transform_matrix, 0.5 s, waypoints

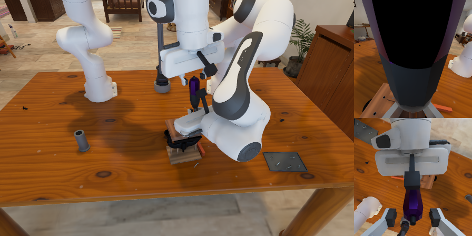R 530 103 353, 0 9 -100, 37 -92 -9, 52. L 521 112 217, -91 -38 -18, -40 91 9, 10. Camera 1118 3 669, -78 6 -63, 7 100 1
right matrix: 0.928 0.373 -0.005 0.530 0.372 -0.924 0.093 0.103 0.031 -0.088 -0.996 0.353; gripper: 0.052
left matrix: -0.135 -0.400 -0.906 0.521 -0.153 0.912 -0.380 0.112 0.979 0.088 -0.184 0.217; gripper: 0.010

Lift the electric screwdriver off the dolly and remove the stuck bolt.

right matrix: 0.928 0.373 -0.003 0.530 0.372 -0.924 0.094 0.105 0.033 -0.088 -0.996 0.332
left matrix: -0.136 -0.400 -0.906 0.521 -0.153 0.912 -0.380 0.112 0.979 0.087 -0.185 0.217; gripper: 0.007
